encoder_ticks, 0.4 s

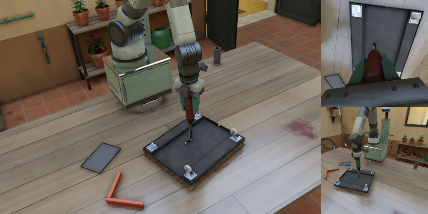R joints -22 32 -18 121 19 30 51, 402 26 184, 0 0 -100, 87 50 0, 35. Camera 1191 -469 869, -73 35 -58, 48 87 -9
1792,2412,1847,3422,2263,2389,2626,35

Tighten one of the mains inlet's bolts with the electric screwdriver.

1797,2422,1853,3424,2268,2378,2621,0
